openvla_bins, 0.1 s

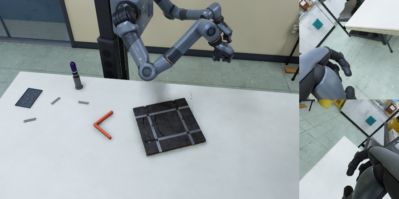R 372 -197 1303, 0 69 73, 100 4 -4, 10, tips 17 28 107, 26 65 109, 6 44 75, -13 40 67. L 477 -372 1652, 1 69 73, -86 -37 36, 10, tips 17 -28 108, 26 -65 109, 6 -44 75, -13 -40 67. Base. Camera 1087, 0 -69 -73

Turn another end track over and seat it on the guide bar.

124 131 125 128 130 130 26 128 128 128 128 128 128 128 128 128 128 128 128 127 132 125 128 129 129 26 128 128 128 128 128 128 128 128 128 128 128 128 128 128 118
